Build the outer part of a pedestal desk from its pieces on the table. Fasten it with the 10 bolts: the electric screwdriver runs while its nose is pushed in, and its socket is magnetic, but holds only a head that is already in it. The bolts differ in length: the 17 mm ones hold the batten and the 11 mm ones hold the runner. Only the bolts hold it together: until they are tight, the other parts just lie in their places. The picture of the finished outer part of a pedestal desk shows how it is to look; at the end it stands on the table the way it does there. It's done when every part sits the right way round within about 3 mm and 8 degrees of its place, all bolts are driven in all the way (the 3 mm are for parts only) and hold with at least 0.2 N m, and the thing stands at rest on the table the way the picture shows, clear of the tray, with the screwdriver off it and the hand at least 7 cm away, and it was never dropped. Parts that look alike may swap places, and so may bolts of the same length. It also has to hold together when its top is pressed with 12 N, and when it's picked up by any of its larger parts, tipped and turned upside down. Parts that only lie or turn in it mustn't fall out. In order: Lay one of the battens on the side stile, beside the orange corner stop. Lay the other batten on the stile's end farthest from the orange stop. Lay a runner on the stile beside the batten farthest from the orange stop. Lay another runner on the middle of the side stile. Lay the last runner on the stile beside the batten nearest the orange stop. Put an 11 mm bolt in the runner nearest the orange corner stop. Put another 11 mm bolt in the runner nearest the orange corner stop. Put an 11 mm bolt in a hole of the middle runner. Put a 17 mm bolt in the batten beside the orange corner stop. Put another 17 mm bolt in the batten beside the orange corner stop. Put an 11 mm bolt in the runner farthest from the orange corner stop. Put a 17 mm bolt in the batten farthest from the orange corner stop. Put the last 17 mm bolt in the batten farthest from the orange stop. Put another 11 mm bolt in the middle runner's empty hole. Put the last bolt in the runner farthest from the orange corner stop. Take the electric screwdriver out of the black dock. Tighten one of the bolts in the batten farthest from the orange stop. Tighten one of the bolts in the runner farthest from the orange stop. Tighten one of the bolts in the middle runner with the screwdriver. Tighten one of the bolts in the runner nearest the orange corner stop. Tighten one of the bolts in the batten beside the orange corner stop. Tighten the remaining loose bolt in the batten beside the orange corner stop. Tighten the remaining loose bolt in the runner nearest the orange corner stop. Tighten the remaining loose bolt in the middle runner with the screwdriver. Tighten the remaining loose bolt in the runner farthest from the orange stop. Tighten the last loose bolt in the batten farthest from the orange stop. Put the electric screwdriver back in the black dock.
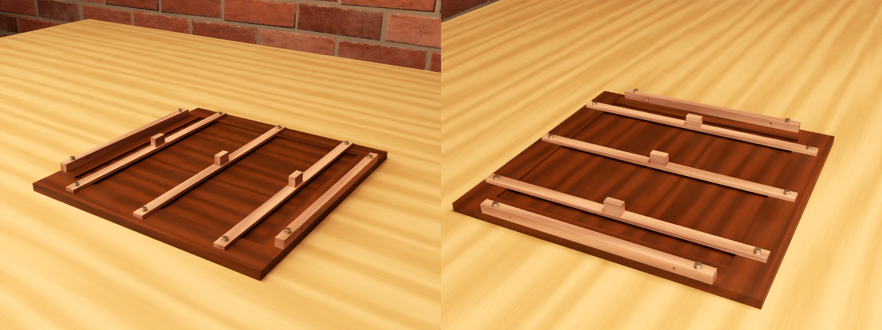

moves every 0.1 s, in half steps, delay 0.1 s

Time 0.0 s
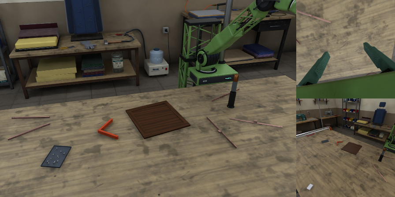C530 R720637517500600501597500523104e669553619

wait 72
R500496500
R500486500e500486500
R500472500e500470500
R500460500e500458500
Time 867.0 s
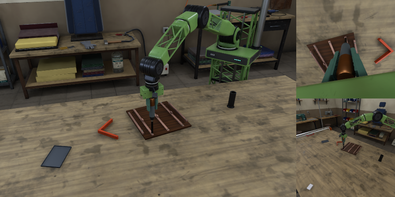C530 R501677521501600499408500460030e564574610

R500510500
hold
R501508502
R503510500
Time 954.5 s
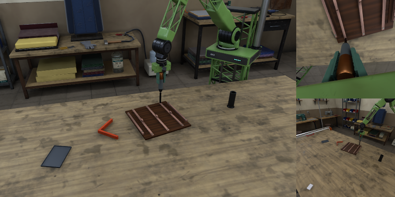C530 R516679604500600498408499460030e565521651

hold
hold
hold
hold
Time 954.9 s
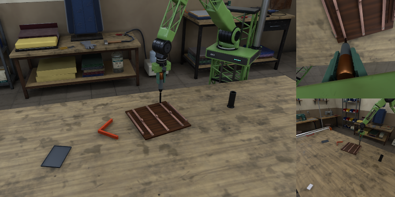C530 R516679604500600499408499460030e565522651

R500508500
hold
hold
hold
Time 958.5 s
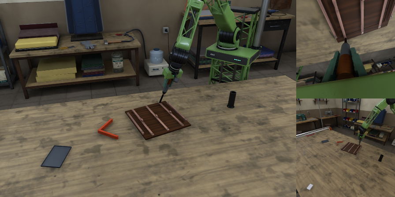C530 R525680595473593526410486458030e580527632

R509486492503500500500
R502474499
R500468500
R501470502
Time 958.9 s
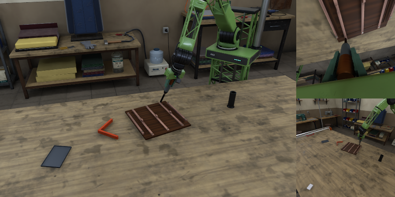C530 R526678594472592528411486457030e583526631

R501480502
R500490500
hold
hold
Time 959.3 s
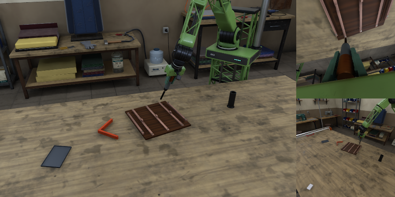C530 R527674594472592528411486457030e584523633

hold
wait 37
R501496502499500498500
R501494504495500497500
R502490511489500491500
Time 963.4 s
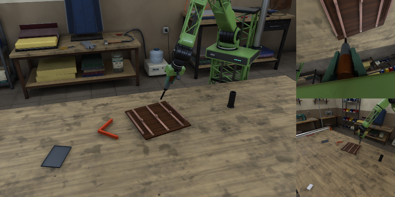C530 R527674594473592527411486457030e584523633

R503486519485500483500
R506484522482500479500
R507482523477500477500
R506480522477500477500
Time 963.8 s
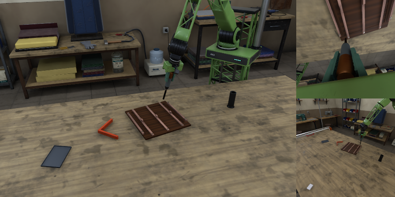C530 R528671598484597516409492459030e581518641

R504482523477500477500
R505490517480500480500
R502496514485500486500
R502504509491500492500
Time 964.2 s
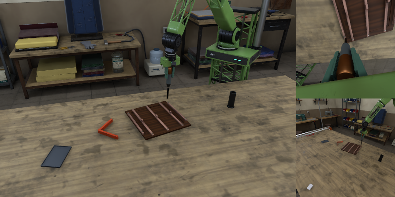C530 R529668602499600500409499460030e577513651

R501508504
R500504503499500498500
R500502500
hold
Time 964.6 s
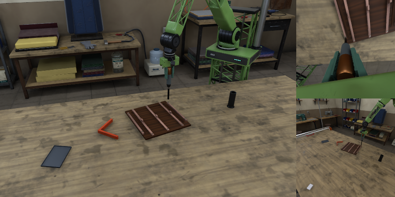C530 R529670603501600497408500460030e575513653

hold
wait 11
R502504496
R502512493
R502514493
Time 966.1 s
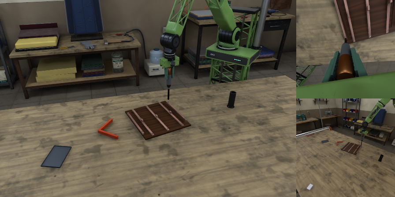C530 R529671602501600497408500460030e575513653

R500510497
R500506500
R500506500
R501508502
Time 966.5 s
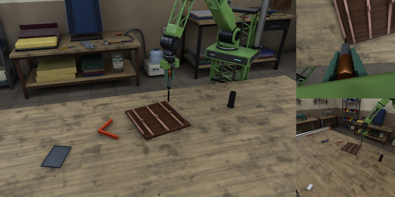C530 R529673602501600497408500460030e574515651

R501508502
R500508500
R500506500
R502508499
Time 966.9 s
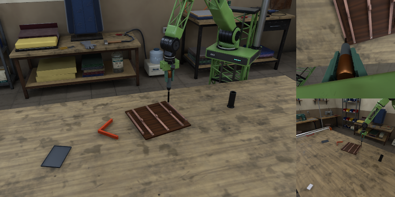C530 R529675602501600498409500460030e573516650

hold
R500504500
R500506500
hold
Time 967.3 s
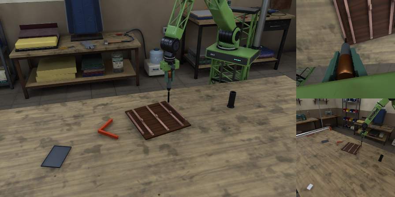C530 R529675602501600498409500460030e573516650

R502506499
hold
R500506500
R500506500
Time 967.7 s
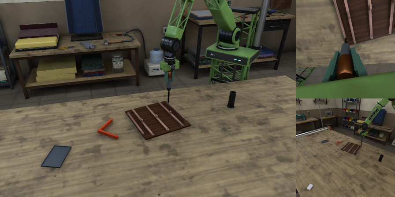C530 R529676602501600498409500460030e573517650

R500508500
hold
hold
hold
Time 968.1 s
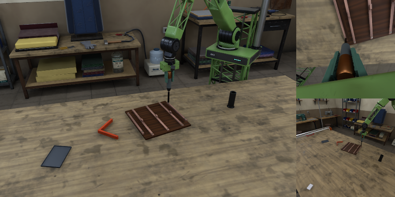C530 R529676602501600498408500460030e573517650

hold
R502508499
hold
hold
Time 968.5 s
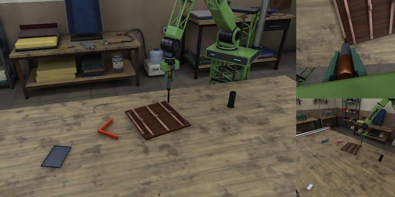C530 R529676602501600498409500460030e573517650

hold
hold
R500508500
hold
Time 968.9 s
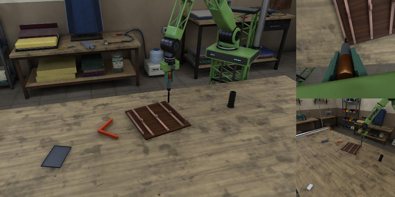C530 R529676602501600498409500460030e573517650

hold
R502508499
hold
hold
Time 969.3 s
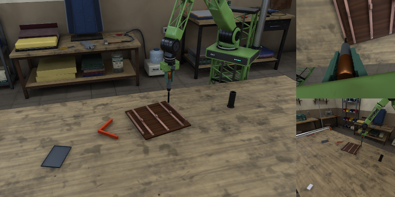C530 R529677602501600498409500460030e573517650

hold
hold
R502508499
hold
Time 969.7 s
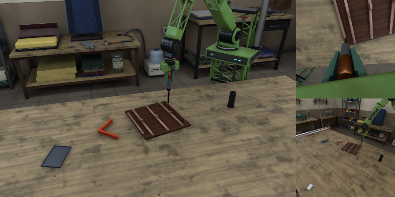C530 R529677602501600498409500460030e573517649

hold
hold
hold
R500508497
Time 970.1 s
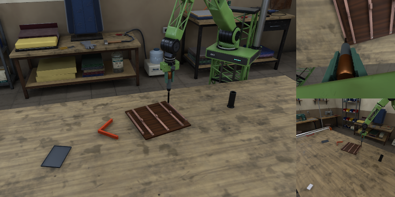C530 R529677602501600498409500460030e573517649

hold
hold
R502508499
R502508499
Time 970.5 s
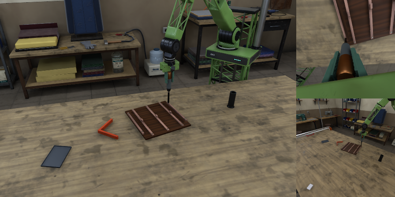C530 R529677602501600498409500460030e572517649

hold
hold
R502508499
hold
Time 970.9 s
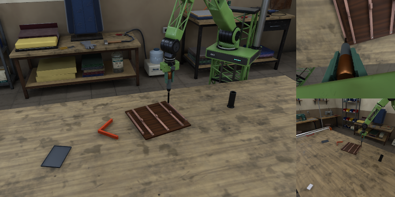C530 R529677602501600498409500460030e573517649

hold
hold
hold
hold
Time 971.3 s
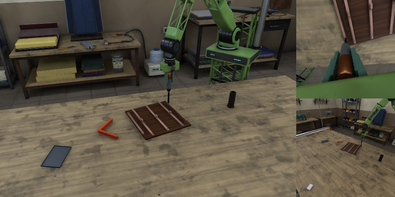C530 R529677602501600498409500460030e572517649

hold
hold
R502508499
hold
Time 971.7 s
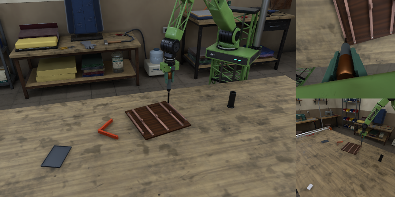C530 R529677602501600498409500460030e572518649

hold
hold
hold
hold
